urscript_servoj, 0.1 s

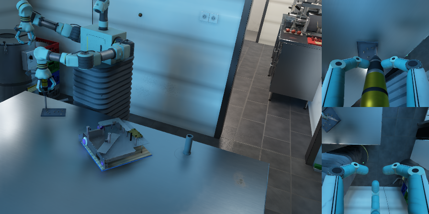R joints 119 70 -87 117 -125 146 -77, 356 -371 348, 0 0 -100, -34 -94 0, 36, tips 0 -26 133, 23 13 133, -22 13 133. L joints 89 -1 -92 78 -125 109 -62, 487 -82 142, -2 3 -100, -28 -96 -3, 28, tips 0 22 132, 19 -11 132, -19 -11 132. Torso joints 333. Base. Camera 1734 1353 1025, -80 -39 -46, -49 86 11
servoj([2.0807, 1.2251, -1.5232, 2.0382, -2.1785, 2.5494, -1.3470]) # right
rq_move(190) # right
set_thumb([0.000, -0.026, 0.133]) # right
set_index([0.023, 0.013, 0.133]) # right
set_middle([-0.022, 0.013, 0.133]) # right
servoj([1.5582, -0.0181, -1.6053, 1.3645, -2.1828, 1.9081, -1.0840]) # left
rq_move(204) # left
set_thumb([0.000, 0.022, 0.132]) # left
set_index([0.019, -0.011, 0.132]) # left
set_middle([-0.019, -0.011, 0.132]) # left
set_torso([0.333])
set_base([0.000, 0.000, 0.0000])

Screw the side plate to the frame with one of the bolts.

servoj([2.0807, 1.2253, -1.5235, 2.0375, -2.1787, 2.5492, -1.3479]) # right
set_index([0.023, 0.014, 0.133]) # right
servoj([1.5876, -0.0213, -1.6506, 1.3709, -2.1311, 1.8572, -1.3743]) # left
rq_move(231) # left
set_thumb([0.000, 0.007, 0.120]) # left
set_index([-0.005, 0.002, 0.112]) # left
set_middle([0.002, -0.001, 0.117]) # left
set_base([0.000, 0.000, 0.0002])
